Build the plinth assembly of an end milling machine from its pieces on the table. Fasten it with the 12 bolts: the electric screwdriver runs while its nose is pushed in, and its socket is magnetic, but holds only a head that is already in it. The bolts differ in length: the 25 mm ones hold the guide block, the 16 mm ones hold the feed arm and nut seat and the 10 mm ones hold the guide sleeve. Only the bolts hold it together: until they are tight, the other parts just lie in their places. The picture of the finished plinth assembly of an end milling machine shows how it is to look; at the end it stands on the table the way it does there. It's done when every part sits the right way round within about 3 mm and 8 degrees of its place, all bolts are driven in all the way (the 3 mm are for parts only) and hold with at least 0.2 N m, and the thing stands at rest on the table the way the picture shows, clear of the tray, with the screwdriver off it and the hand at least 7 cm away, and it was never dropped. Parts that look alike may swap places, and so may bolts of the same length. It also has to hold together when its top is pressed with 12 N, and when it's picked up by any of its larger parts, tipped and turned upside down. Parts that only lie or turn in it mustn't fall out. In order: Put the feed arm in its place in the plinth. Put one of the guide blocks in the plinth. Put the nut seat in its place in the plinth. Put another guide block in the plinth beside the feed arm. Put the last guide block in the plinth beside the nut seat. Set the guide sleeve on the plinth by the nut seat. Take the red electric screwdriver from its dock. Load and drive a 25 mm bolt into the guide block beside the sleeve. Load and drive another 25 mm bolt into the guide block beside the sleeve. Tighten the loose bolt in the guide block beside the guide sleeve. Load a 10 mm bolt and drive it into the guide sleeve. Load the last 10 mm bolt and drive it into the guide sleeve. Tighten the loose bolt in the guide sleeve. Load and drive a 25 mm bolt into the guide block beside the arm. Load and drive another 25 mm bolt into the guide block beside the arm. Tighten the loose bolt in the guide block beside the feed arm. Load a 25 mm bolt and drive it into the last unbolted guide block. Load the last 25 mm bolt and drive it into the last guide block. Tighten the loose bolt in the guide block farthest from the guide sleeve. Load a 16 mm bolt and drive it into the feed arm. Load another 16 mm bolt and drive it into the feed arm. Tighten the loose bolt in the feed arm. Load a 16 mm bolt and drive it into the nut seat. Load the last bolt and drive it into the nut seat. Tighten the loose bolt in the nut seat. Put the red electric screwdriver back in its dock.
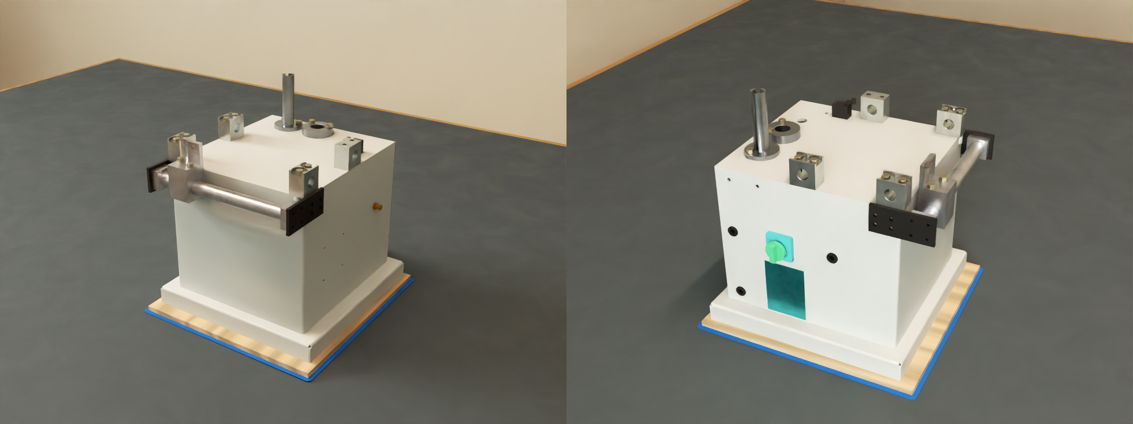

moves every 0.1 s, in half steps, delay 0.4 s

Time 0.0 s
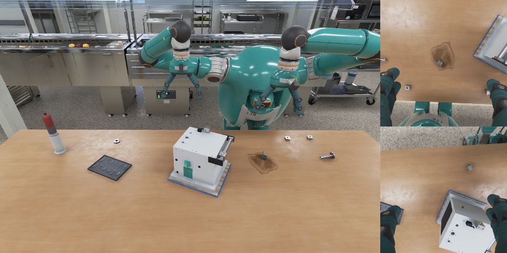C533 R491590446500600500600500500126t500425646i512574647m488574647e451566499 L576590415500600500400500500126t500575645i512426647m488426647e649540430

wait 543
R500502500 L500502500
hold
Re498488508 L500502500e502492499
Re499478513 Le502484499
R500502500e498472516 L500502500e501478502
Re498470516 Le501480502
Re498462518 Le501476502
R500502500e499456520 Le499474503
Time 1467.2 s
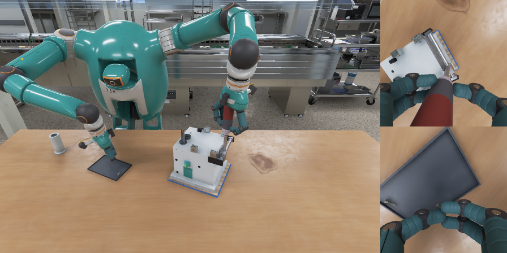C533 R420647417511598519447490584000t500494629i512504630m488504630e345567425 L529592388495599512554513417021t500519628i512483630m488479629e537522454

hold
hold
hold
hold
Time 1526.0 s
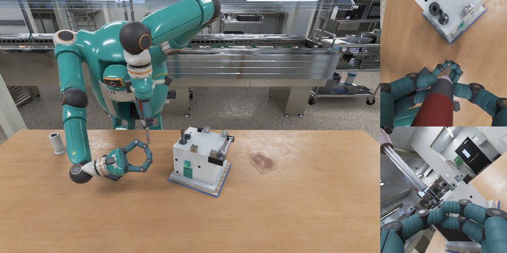C533 R467616388596481521528565429000t500495629i512505630m488504630e387591436 L467583386498599514532514406021t500519628i512484630m488479629e512513438

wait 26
L500504500500508500500
L501514502500526500500
L501524502500534500500
L501524502500522500500
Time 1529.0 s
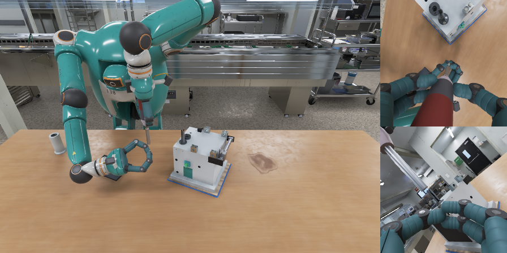C533 R467616388596481521528564429000t500495629i512505630m488504630e387592437 L467583386498599514532514406021t500519628i512484630m488479629e512513438

L500522500
L500516500e496500498
L500512500
R500498500 L500504500
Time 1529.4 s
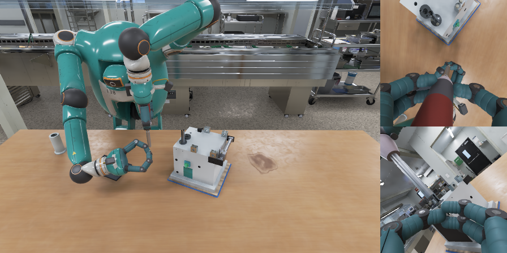C533 R467617388596481521528564429000t500495629i512505630m488504630e387592437 L468587387500599514515514402021t500519628i512484630m488479629e512516437

L500502500
L502500499500494500500
L501500502
L501500502500510500500
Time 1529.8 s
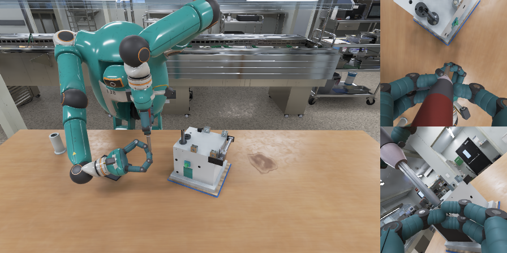C533 R467616388596480521529564429000t500495629i512505630m488504630e387592436 L467590387500599514515514402021t500520628i512484630m488479629e511516436

L501500502500516500500
L502500499500494500500
L501500497500484500500
L499500498500504500500
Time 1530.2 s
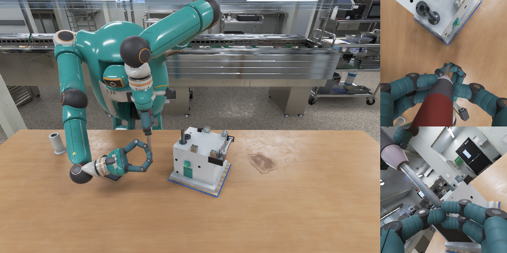C533 R468616388596480521529564429000t500495629i512505630m488504630e387592436 L468591387501599514514514402021t500520628i512484630m488479629e511516437

L496502501500516500500
L497502502500500500500
L499502503500490500500
L501502502500498500500
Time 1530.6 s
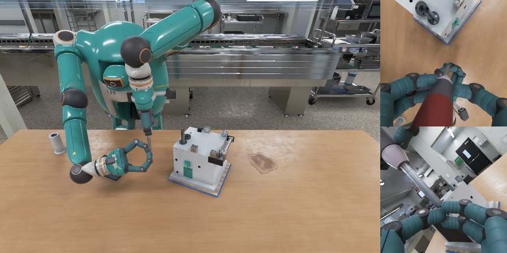C533 R468616388596480521529564429000t500495629i512506631m488504630e387592436 L468591386500599514515514402021t500519628i512484630m488479629e511516436

L500504500500506500500
L500504500502500499500
R500498500 L500502500502494499500t500489494
L500502500500498500500
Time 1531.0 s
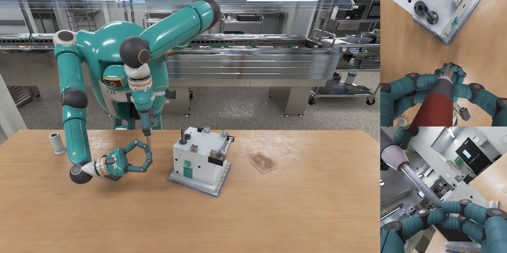C533 R467616388596480521529564429000t500495629i512506631m488504630e387592436 L468591387500599514515514402021t500519628i512484630m488479629e512516436

hold
L500498500
L500496500
L500492500
